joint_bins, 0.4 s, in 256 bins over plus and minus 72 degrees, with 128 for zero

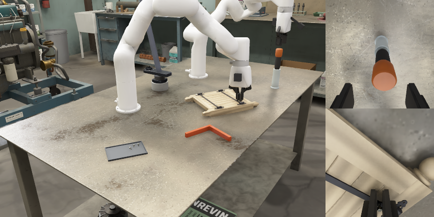R joints 41 29 -2 107 -10 44 -53, 507 3 58, 9 -11 -99, 98 17 7, 6. L joints 106 -58 -75 100 -56 97 -149, 556 384 271, 0 0 -100, -2 -100 0, 62. Camera 1088 -1303 596, -58 71 -39, 78 62 -3

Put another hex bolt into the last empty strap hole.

128 128 128 128 128 128 128 61 128 128 128 128 128 128 128 177
